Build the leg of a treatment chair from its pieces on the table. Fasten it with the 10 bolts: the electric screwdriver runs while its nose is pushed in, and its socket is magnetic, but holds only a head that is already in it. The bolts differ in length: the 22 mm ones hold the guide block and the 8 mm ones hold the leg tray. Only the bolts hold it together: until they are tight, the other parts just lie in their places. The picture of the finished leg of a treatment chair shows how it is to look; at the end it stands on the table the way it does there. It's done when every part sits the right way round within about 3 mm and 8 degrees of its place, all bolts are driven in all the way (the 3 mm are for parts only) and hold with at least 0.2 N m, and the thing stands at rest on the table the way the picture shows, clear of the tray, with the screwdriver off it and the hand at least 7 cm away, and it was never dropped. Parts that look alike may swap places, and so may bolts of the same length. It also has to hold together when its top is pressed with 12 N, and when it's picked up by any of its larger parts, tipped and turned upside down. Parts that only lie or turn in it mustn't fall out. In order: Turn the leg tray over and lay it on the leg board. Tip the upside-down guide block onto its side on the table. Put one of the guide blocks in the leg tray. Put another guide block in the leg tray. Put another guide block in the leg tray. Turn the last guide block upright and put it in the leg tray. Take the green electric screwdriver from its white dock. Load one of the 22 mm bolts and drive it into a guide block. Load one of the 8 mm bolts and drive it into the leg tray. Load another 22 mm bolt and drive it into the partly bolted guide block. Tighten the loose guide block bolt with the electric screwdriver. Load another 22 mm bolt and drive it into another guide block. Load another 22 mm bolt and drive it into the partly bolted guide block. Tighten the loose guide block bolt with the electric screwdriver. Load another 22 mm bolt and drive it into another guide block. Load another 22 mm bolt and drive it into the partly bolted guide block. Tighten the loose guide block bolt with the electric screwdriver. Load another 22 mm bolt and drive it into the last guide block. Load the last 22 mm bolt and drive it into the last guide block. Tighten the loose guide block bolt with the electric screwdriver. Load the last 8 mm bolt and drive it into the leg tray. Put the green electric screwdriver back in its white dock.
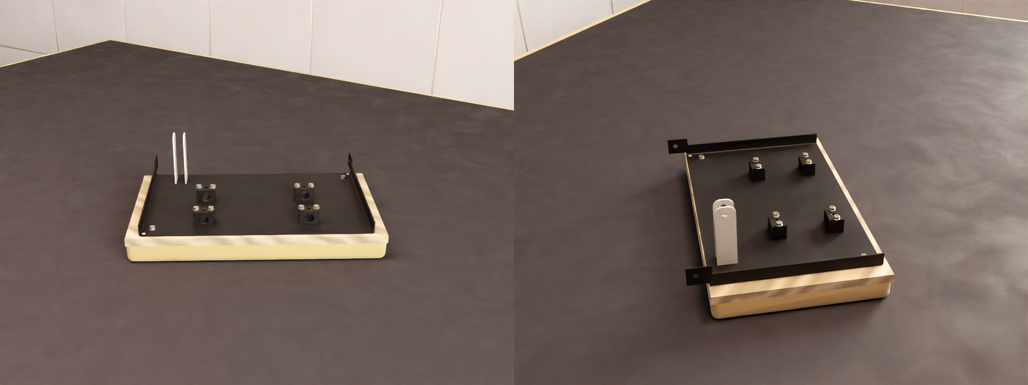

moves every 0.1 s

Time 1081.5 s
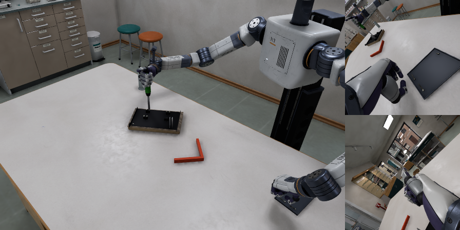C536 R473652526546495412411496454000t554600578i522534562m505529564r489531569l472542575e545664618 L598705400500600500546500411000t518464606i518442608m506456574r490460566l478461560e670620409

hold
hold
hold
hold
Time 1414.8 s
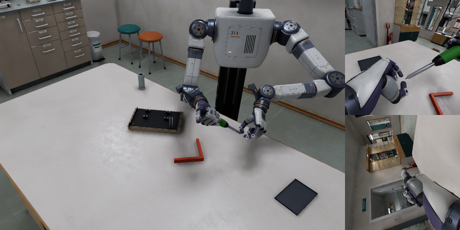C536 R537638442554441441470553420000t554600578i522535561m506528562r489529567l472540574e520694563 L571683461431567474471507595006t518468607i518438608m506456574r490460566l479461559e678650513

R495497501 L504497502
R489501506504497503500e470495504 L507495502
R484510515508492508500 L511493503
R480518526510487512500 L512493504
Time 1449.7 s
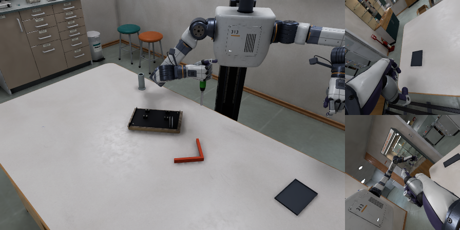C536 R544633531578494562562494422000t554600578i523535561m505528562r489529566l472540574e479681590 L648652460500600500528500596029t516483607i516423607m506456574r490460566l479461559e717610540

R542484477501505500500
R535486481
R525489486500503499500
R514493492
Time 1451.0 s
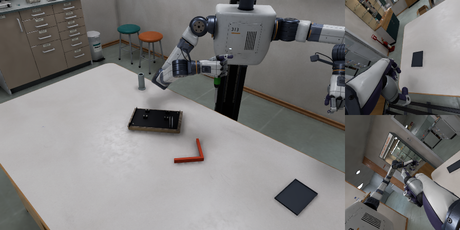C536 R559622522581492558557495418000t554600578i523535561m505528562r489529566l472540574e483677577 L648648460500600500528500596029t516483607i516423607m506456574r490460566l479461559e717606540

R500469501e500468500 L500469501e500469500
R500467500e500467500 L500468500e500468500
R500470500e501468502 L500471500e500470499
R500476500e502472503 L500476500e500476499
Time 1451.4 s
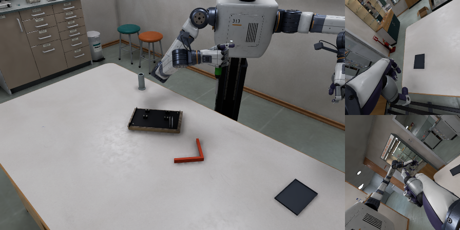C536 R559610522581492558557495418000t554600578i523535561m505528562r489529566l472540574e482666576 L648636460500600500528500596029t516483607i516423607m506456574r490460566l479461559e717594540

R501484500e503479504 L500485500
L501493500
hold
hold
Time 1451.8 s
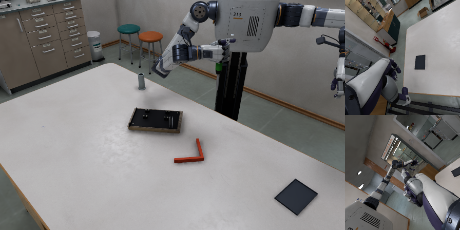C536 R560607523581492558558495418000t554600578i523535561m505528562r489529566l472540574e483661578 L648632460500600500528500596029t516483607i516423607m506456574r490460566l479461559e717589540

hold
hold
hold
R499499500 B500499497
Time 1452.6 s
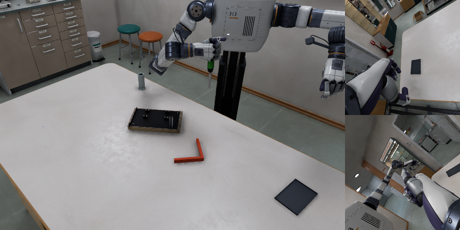C536 R550606528585492551551495414000t554600578i523535561m505528562r489529566l472540574e478661587 L633632460500600500535500594029t516483607i516423607m506456574r490460566l479461559e710589535

R499499502 B486477446
B484473438
B484469433
L500499501 B484465427
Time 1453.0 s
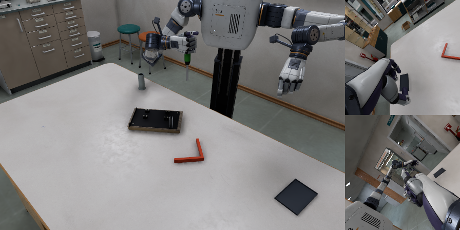C536 R528606543593492537537495407000t554600578i523535561m505528562r489529566l472540574e466661615 L600632462500600500550500587029t516483607i516423607m506456574r490460566l479461559e685589523

B484463423
L500499501 B486461419
B489460419
B491460422
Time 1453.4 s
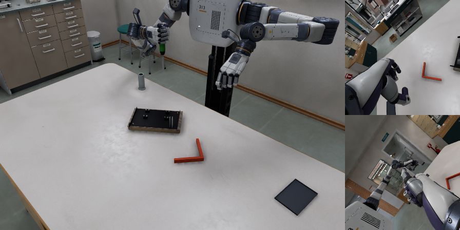C536 R495606572599492511511495401000t554600578i523535561m505528562r489529566l472540574e456661653 L543632475500600500571500570029t516483607i516423607m506456574r490460566l479461559e647589512

B494460424
B497463428
B499467434
B500471441
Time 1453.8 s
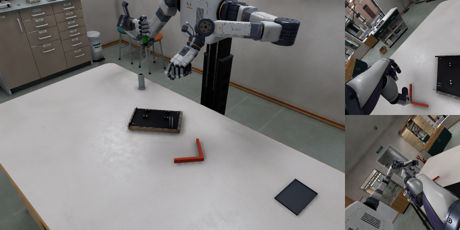C536 R473606598599492490490495401000t554600578i523535561m505528562r489529566l472540574e451661686 L499632493500600500584500554029t516483607i516423607m506456574r490460566l479461559e608589508

B501474449
B502480459
B503485469
B502491480
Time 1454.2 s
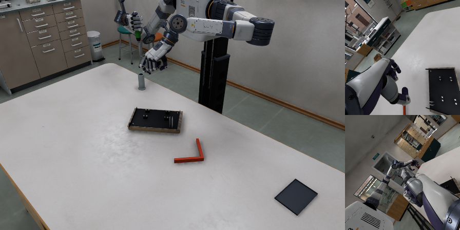C536 R462606613597492479479495402000t554600578i523535561m505528562r489529566l472540574e451661705 L477632505500600500590500544029t516483607i516423607m506456574r490460566l479461559e583589508

hold
hold
hold
hold
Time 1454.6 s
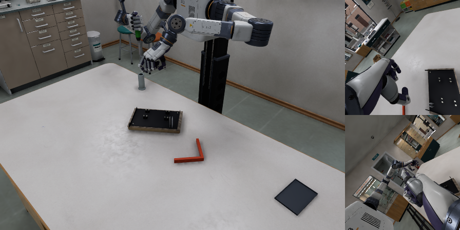C536 R463606613597492479478495403000t554600578i523535561m505528562r489529566l472540574e452661707 L477632505500600500590500544029t516483607i516423607m506456574r490460566l479461559e581589508

hold
hold
hold
hold
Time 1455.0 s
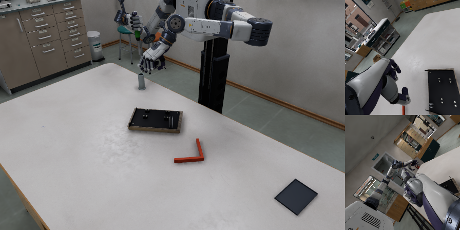C536 R462606613597492479478495403000t554600578i523535561m505528562r489529566l472540574e452661707 L476632506500600500590500543029t516483607i516423607m506456574r490460566l479461559e581589508

hold
hold
hold
hold
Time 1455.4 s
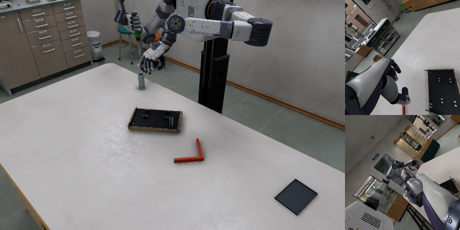C536 R462606613597492479478495403000t554600578i523535561m505528562r489529566l472540574e452661707 L476632506500600500590500543029t516483607i516423607m506456574r490460566l479461559e581589508

hold
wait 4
R500500500
R501508500
R501520500
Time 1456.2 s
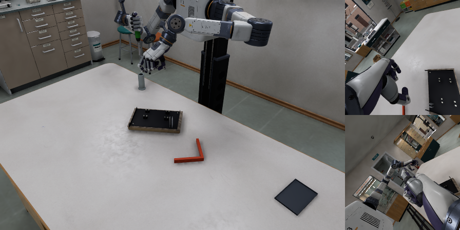C536 R463608613597492479478495403000t554600578i523535561m505528562r489529566l472540574e452661707 L476632506500600500590500543029t516483607i516423607m506456574r490460566l479461559e581589508

R501536501
R500547502
R500549502
R500544502
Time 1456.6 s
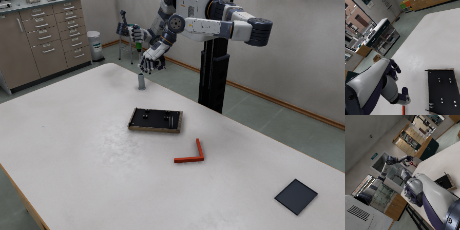C536 R462626613597492478478495403000t554600578i523535561m505528562r489529566l472540574e461665710 L476632506500600500590500543029t516483607i516423607m506456574r490460566l479461559e581589508

R501532501
R501522500501500501500
R501511499
R500505500
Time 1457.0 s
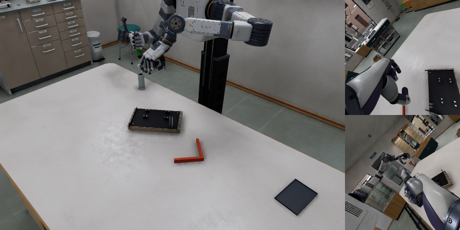C536 R463633613597492478478495403000t554600578i523535561m505528562r489529566l472540574e466667711 L476632506500600500590500543029t516483607i516423607m506456574r490460566l479461559e581589508

hold
hold
R500499500
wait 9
R501502499
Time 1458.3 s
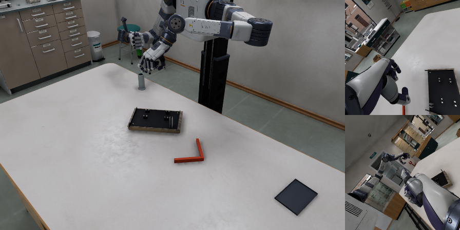C536 R463634614597492478478495403000t554600578i523535561m505528562r489529566l472540574e465667712 L476632506500600500590500543029t516483607i516423607m506456574r490460566l479461559e581589508

R501505498500500502500
R501508498500500503500
R500508498500500503500
R500506499
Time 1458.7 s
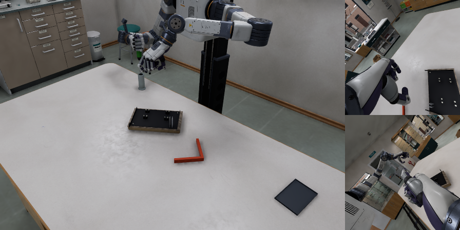C536 R463637613597495478478495403000t554600578i523535561m505528562r489529566l472540574e466667711 L476632506500600500590500543029t516483607i516423607m506456574r490460566l479461559e581589508

hold
hold
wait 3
R500501500
R500502499
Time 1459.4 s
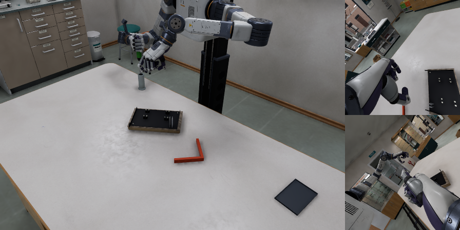C536 R463638613597495478478495403000t554600578i523535561m505528562r489529566l472540574e466667711 L476632506500600500590500543029t516483607i516423607m506456574r490460566l479461559e581589508

R501503499
R501504500
R501505500
R500506500
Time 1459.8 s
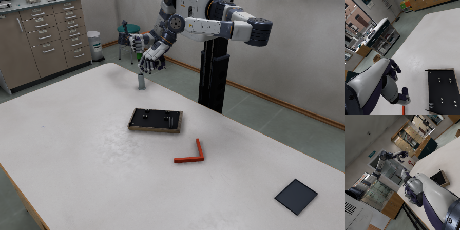C536 R463639612597495478478495403000t554600578i523535561m505528562r489529566l472540574e467668711 L476632506500600500590500543029t516483607i516423607m506456574r490460566l479461559e581589508

R500506500500500502500
R500506500
R501505500
R501504500
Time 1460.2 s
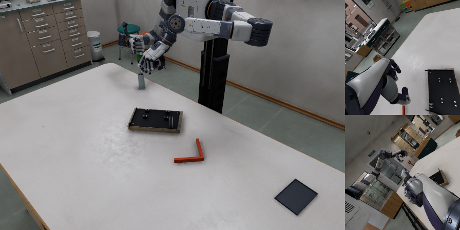C536 R463642612598496478478494403000t554600578i523535561m505528562r489529566l472540574e467668711 L476632506500600500590500543029t516483607i516423607m506456574r490460566l479461559e581589508

hold
hold
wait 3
R500500500
R500505500
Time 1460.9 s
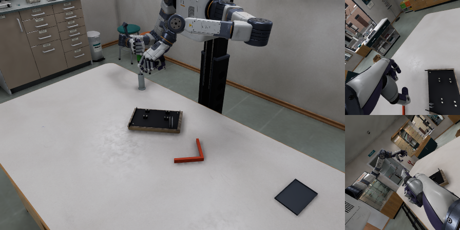C536 R463642612598496478478494403000t554600578i523535561m505528562r489529566l472540574e468668711 L476632506500600500590500543029t516483607i516423607m506456574r490460566l479461559e581589508

R500511501
R500519501501500500500
R500526501
R500529500
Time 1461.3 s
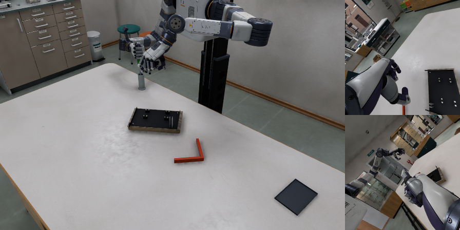C536 R463650613597495478478495403000t554600578i523535561m505528562r489529566l472540574e470669711 L476632506500600500590500543029t516483607i516423607m506456574r490460566l479461559e581589508

R500529500
R500524500
R500517500
R500508500
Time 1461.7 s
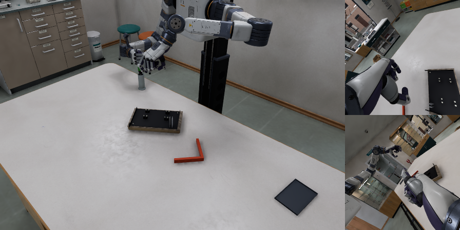C536 R463659613597495478478495403000t554600578i523535561m505528562r489529566l472540574e472670710 L476632506500600500590500543029t516483607i516423607m506456574r490460566l479461559e581589508

R500503500
hold
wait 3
R500500500
R500502500
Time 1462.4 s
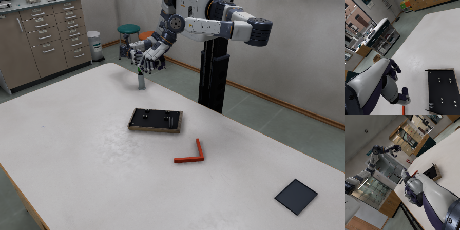C536 R463660613597495478478495403000t554600578i523535561m505528562r489529566l472540574e472670710 L476632506500600500590500543029t516483607i516423607m506456574r490460566l479461559e581589508

R501504500
R501505500
R501505500
R500505500
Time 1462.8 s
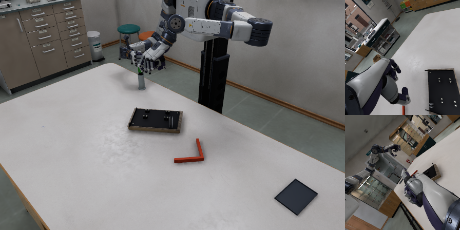C536 R463662613597495478478495403000t554600578i523535561m505528562r489529566l472540574e473670710 L476632506500600500590500543029t516483607i516423607m506456574r490460566l479461559e581589508

R500505500
R500504500500501501500
R500503500
R500503500
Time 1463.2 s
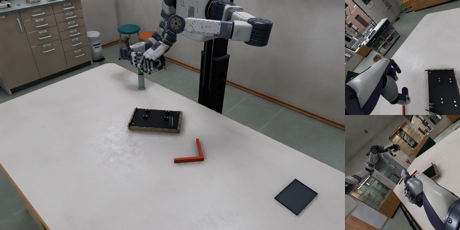C536 R463663612597496478477495403000t554600578i523535561m505528562r489529566l472540574e474670710 L476632506500600500590500543029t516483607i516423607m506456574r490460566l479461559e581589508

hold
R500500500
hold
hold
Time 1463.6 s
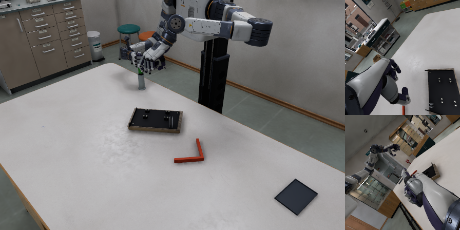C536 R463663612597496477477495403000t554600578i523535561m505528562r489529566l472540574e474670710 L476632506500600500590500543029t516483607i516423607m506456574r490460566l479461559e581589508

R499499501500500500500
hold
hold
R500500500500500500500i500500498m500503496
Rt502499500i499502510m500505510r500505508l500504504
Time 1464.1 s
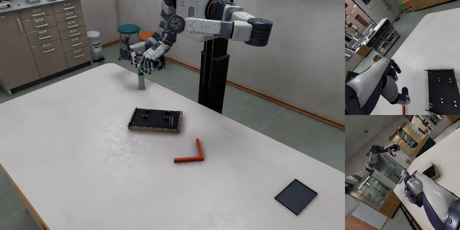C536 R463663613597495478477495403000t554600578i523535561m505528562r489529566l472540574e474670710 L476632506500600500590500543029t516483607i516423607m506456574r490460566l479461559e581589508

Rt507497501i499516531m500521534r499522529l498514510
Rt509496502i500539541m499548547r498541537l497522513
R500500500i501543532m499551535r498542527l496523512
Rt505498501i501527513m499535517r498527512l498515507
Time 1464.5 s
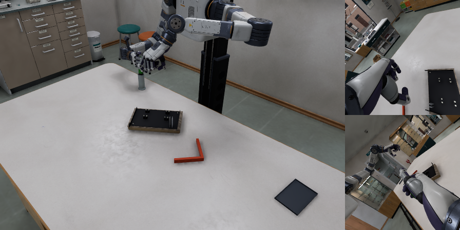C536 R463663613597495478477495403000t562597579i522567601m504567607r488564603l469561588e474670710 L476632506500600500590500543029t516483607i516423607m506456574r490460566l479461559e581589508

Ri501512504r499512503l499508503
Ri500505502m500506502r500506502
Rr500504501
Ri500502500m500503500
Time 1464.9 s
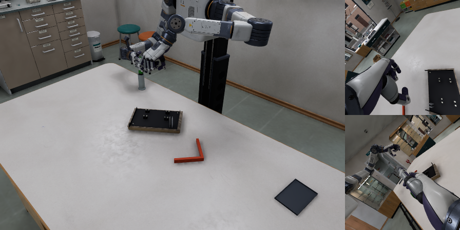C536 R463663613597496478477495403000t565596580i523579605m505582611r487577606l468568591e474670710 L476632506500600500590500543029t516483607i516423607m506456574r490460566l479461559e581589508

hold
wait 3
R499500500
R495500499
R489500497
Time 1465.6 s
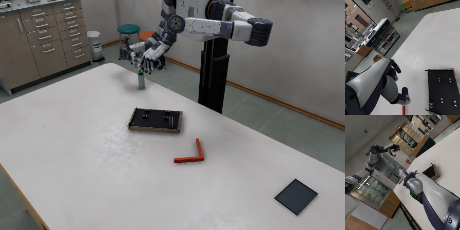C536 R463663612597496478477495403000t565596580i523580605m505584611r487578606l468569591e473670709 L476632506500600500590500543029t516483607i516423607m506456574r490460566l479461559e581589508

R482500495
R476500494
R469500494
R464500495
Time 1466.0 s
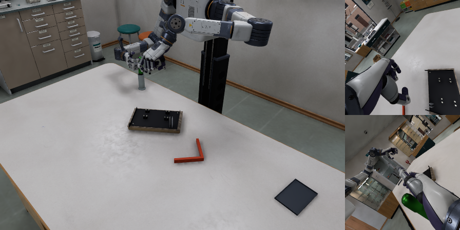C536 R454663611597496478477495403000t565596580i523580605m505584611r487578606l468569591e467670705 L476632506500600500590500544029t516483607i516423607m506456574r490460566l479461559e581589508

R459500495
R457501496
R453501496
R453501497
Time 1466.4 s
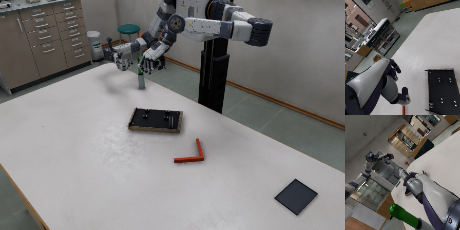C536 R435663609597495478477495403000t565596580i523580605m505584611r487578606l468569591e457667697 L476632506500600500590500544029t516483607i516423607m506456574r490460566l479461559e581589508

R459501497
R469501497
R484501498
R494500500500500500500
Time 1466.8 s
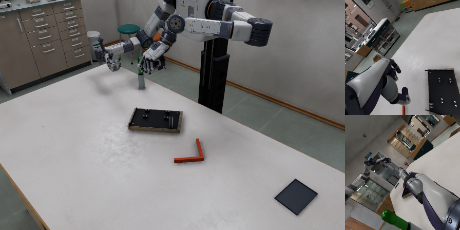C536 R424664608597495478477495403000t565596580i523580605m505584611r487578606l468569591e448662690 L476632506500600500590500544029t516483607i516423607m506456574r490460566l479461559e581589508

R500500500
hold
hold
hold
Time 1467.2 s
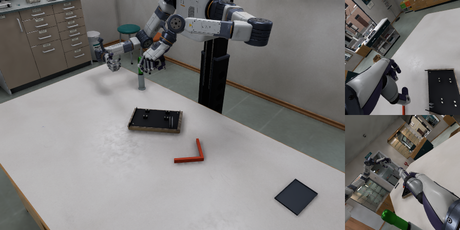C536 R424664608597495478477495403000t565596580i523580605m505584611r487578606l468569591e448662690 L476632506500600500590500543029t516483607i516423607m506456574r490460566l479461559e581589508

hold
hold
hold
hold
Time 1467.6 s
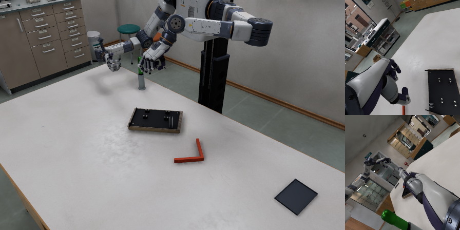C536 R424664608597495478477495403000t565596580i523580605m505584611r487578606l468569591e448662690 L476632506500600500590500543029t516483607i516423607m506456574r490460566l479461559e581589508

done
